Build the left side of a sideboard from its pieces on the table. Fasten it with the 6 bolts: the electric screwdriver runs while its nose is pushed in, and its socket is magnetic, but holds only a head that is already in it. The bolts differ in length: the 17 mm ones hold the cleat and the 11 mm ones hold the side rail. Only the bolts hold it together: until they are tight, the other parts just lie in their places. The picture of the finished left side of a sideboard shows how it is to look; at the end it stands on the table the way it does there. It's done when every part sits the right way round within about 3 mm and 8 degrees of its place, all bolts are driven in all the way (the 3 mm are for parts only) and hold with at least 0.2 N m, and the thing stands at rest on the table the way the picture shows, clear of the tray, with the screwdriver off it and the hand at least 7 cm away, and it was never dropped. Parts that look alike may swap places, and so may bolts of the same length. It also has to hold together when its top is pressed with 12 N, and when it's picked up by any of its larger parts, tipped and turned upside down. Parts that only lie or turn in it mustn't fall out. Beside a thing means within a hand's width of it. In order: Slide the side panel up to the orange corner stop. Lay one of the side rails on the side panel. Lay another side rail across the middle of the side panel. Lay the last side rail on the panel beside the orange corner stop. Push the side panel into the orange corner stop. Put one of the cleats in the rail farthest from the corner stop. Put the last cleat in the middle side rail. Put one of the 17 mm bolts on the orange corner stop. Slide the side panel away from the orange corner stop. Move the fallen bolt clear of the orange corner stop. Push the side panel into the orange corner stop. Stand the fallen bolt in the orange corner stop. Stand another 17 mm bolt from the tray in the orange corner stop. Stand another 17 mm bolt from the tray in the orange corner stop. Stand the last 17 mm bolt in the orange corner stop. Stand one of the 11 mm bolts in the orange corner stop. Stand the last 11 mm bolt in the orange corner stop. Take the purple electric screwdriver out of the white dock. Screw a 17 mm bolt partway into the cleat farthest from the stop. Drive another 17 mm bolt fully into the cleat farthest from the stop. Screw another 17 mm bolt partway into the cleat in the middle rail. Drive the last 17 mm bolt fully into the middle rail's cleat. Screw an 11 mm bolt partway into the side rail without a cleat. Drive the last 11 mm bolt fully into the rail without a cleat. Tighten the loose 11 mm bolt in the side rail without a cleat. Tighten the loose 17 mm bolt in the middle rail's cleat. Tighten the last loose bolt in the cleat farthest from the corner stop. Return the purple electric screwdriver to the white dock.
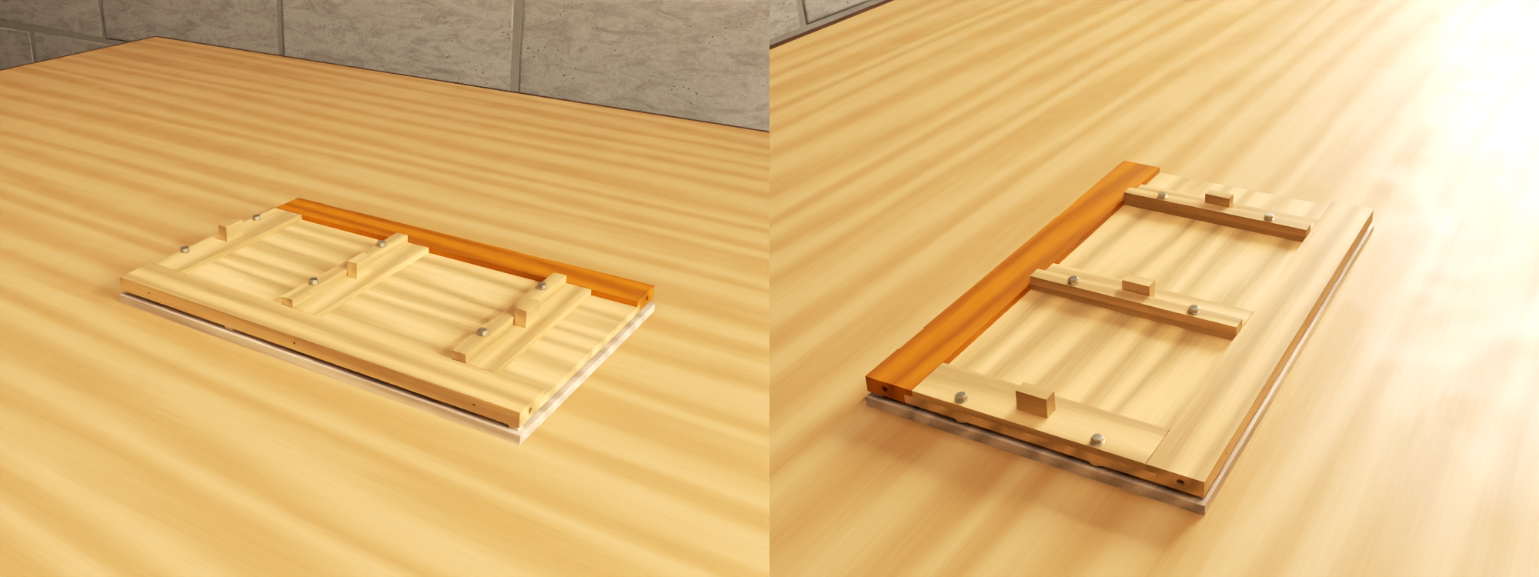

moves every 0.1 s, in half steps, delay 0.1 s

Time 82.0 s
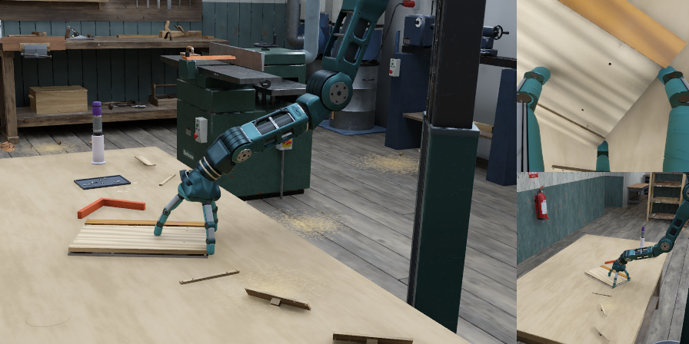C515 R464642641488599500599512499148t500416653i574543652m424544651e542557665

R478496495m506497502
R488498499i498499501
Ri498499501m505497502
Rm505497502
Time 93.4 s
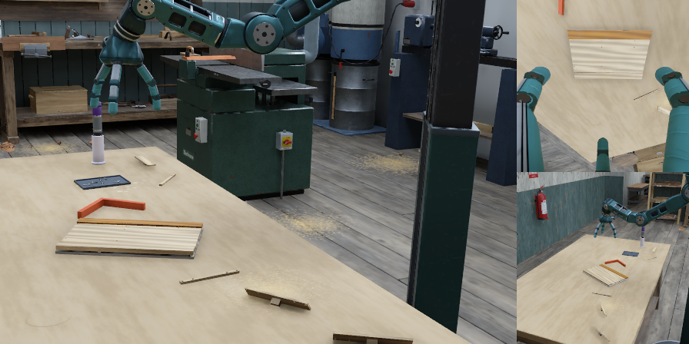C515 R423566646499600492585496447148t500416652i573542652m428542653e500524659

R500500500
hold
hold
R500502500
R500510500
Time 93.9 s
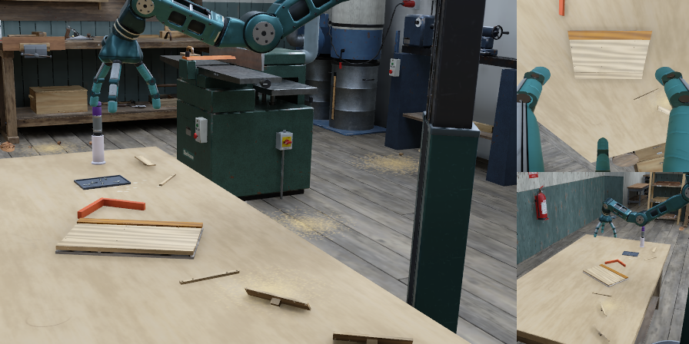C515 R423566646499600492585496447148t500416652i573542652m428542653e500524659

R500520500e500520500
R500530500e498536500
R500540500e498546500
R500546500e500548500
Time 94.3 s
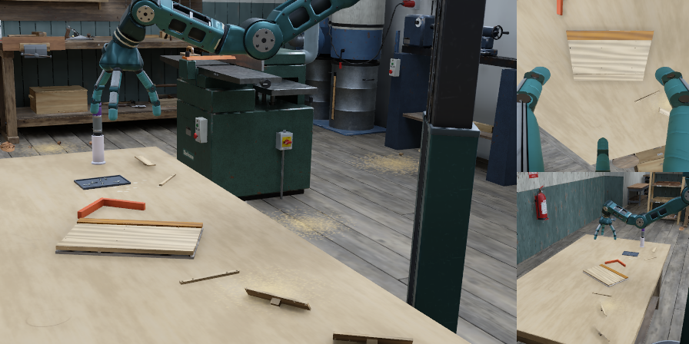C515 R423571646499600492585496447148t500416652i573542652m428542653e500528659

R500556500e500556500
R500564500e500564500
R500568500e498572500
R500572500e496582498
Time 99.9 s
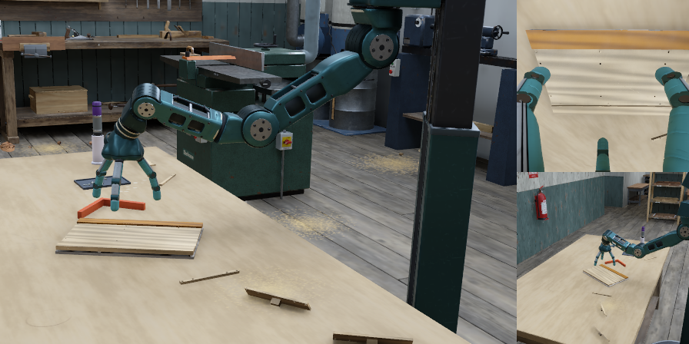C515 R423622646499600492585496447148t500416652i573542652m428542653e500579659

R488558501
R488562501
R490556502
R494542506
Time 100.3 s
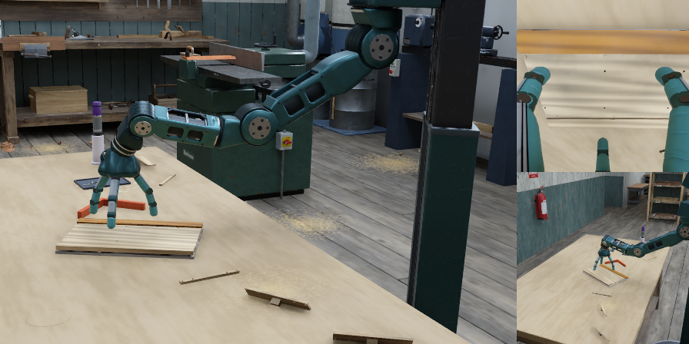C515 R421634646500600492585496447148t500416652i573542652m428542653e499578659

R499526512500502500500
R501516518500504500500
R503508524500506502500
R506504532500508500500
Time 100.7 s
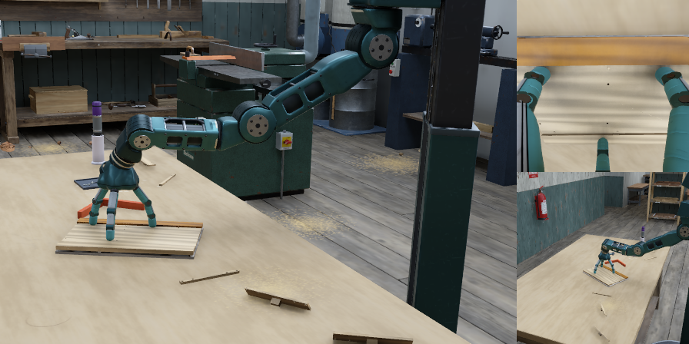C515 R420640648500600492584496446148t500416653i573542652m428542653e499577660

R508504542500512498500
R508504550500516498500
R511504552502516500500t500497499i502501500
R513504553502516500500
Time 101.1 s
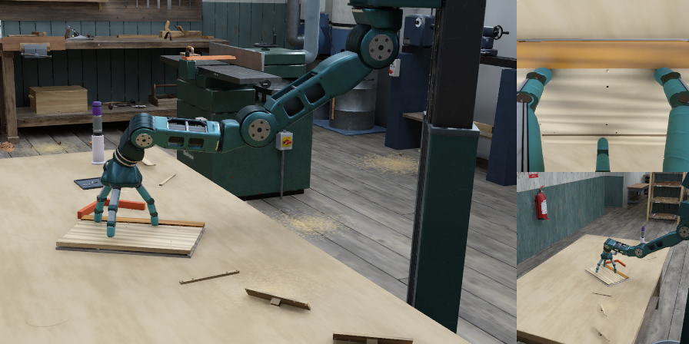C515 R421640654499600491580496440148t500418653i571541653m428542653e500580663

R515506553502516498500t500496499
R515506551500514498500t500496498i504502499
R514506549500512500500t500496498i505503498
R516506549502510500500
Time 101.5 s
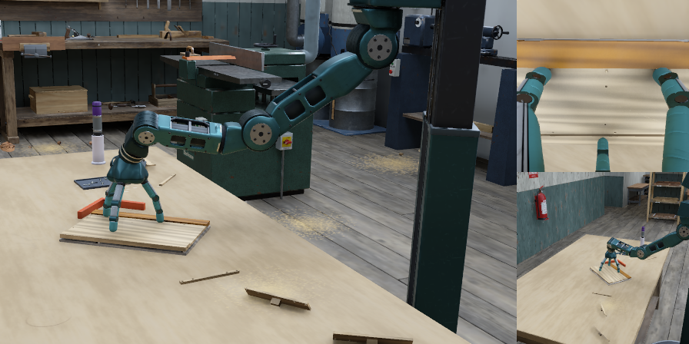C515 R423640663498600492573496432148t500417653i571541654m427542653e502583667

R516506547502506500500i505503498
R514506543
R512506537i506504497
R509506530t500498500
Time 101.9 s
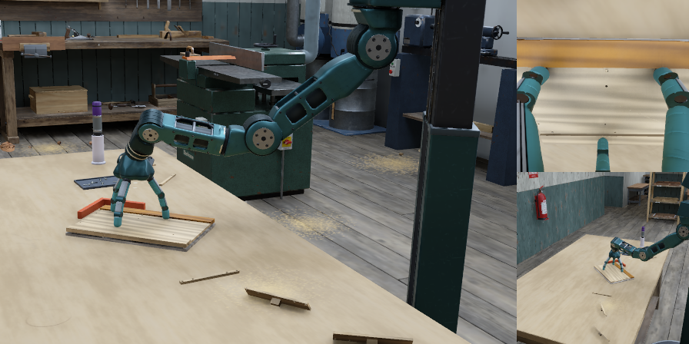C515 R425640670497600492569496428148t500415652i571541654m427542653e504587671

R507506520
Rt500500501i506503497
hold
Rt500501500
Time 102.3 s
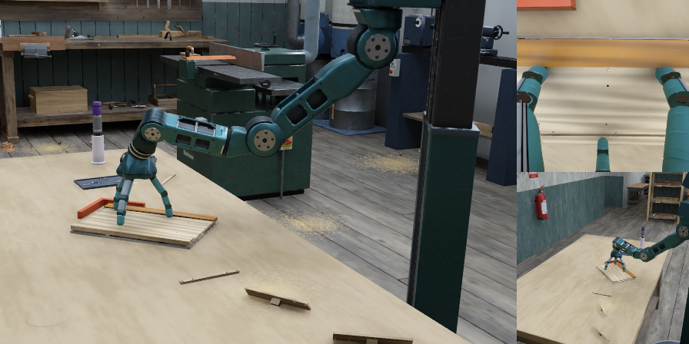C515 R426640674497600492569496428148t500413652i573542653m427542653e505588672

Rt500502500
hold
hold
hold
R502504504
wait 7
Rt500501501
hold
Ri504502498
Rt500501500
hold
hold
hold
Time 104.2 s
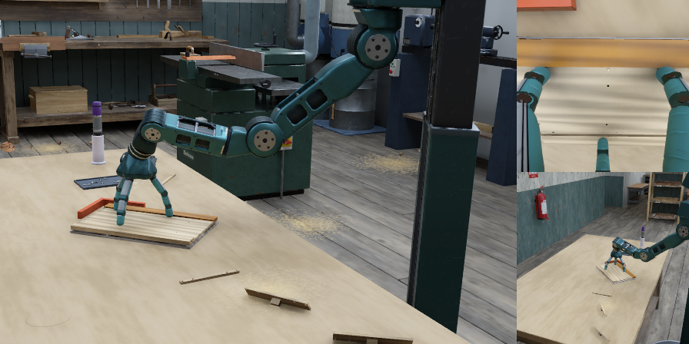C515 R426640674497600492569496428148t500416653i573542652m427542653e505588672

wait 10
Ri503502499
R502500502
R502496498t500499500
R500482496t500499500
R500466494
R498458494i501500499
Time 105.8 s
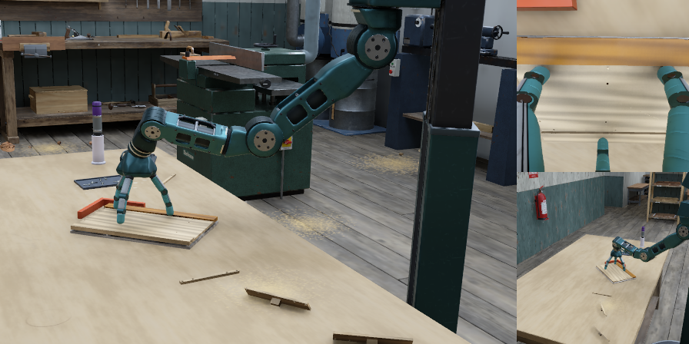C515 R426638674497600492570496428148t500415653i575544652m427542653e505588672

R500464496t500501500i498499501
R500478498
R500492500i498499501
hold
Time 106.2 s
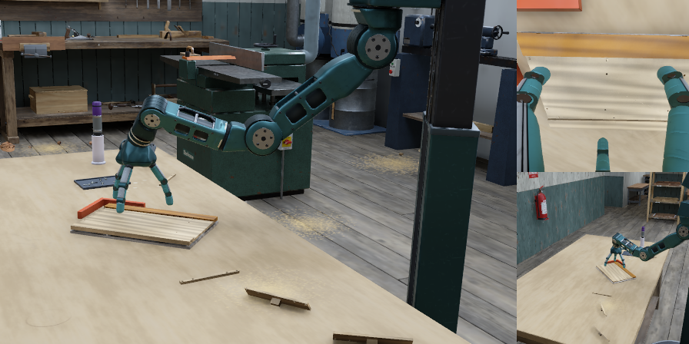C515 R426632673497600492570496429148t500416653i574543652m427542653e504587671

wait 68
Rt500501500i499499500m501500500
R502498492500498500500i498499501m502499501
R503496482500496500500t500508502i490494503m510494503
R508496460500490500500t500516504i479488505m520488505
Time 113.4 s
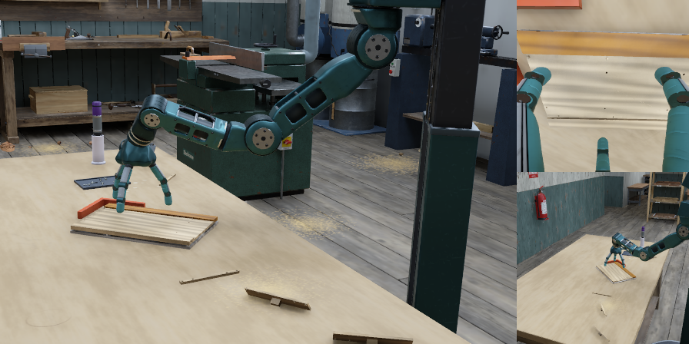C515 R426631672497600492571496429148t500417653i572542653m429541653e504587671

R513496437500484500500t500524505i469482505m530482505
R518498417502478500500t500521503i472484502m528484502
R521498405502476498500t500519500i476486498m525486498
R527498399502474498500t500510498i488493497m512493497
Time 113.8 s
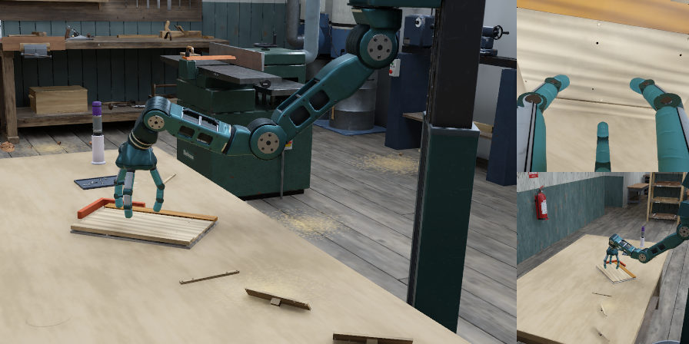C515 R429631658499600493579497439084t500442658i541524658m459523658e506588666

R531500400500474500500t500519494i478487487m522487487
R535506402500472500500t500521492i484491490m516491490
R537510406500474500500t500527490i479488487m521488487
R542512408502474500500i491495495m509495494
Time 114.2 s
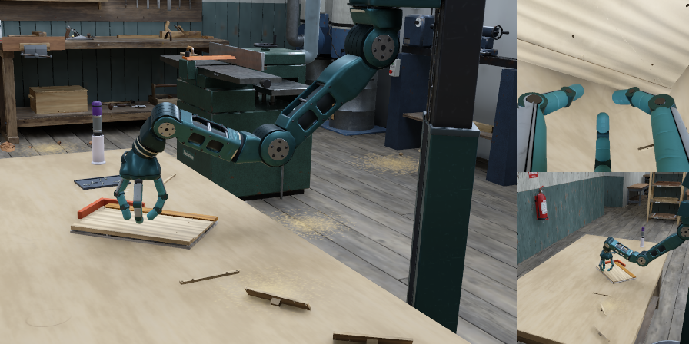C515 R436631637500600494589497455034t500466651i519511647m482510647e510590657

R544512410502474500500t500517489i485491480m515491479
R548508410500472500500t500512485i493496483m507496483
R554502411500472500500t500505487i501500490m499500491
R558494413500472500500t500502491i501501496m499501497
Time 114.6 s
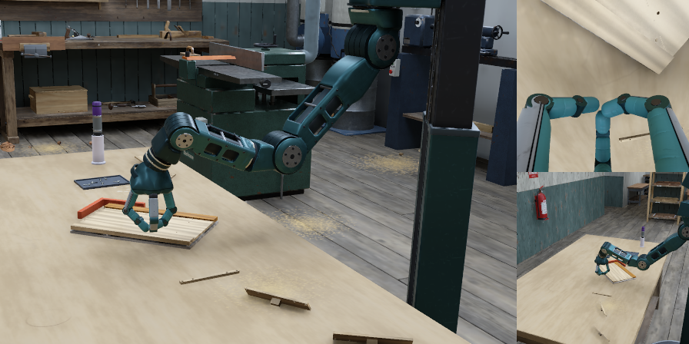C515 R445633618501600495596498473002t500487636i507504631m493504631e516592649

R562492413500472500500t500503494i496497495m504498496
R566492415502472500500t500504497i493496495m506497496
R570492418502472500500t500494507i508505507m491505508
R572492422500472500500t500490507i511506507m489507508
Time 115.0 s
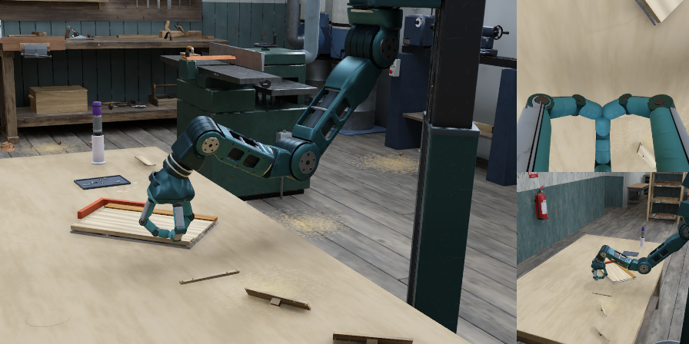C515 R459632600501600497600498493001t500490629i508504629m493504629e523594642

R576494424500472500500t500490506
R581494430502472500500
R583494434502470500500
R585494438500470500500
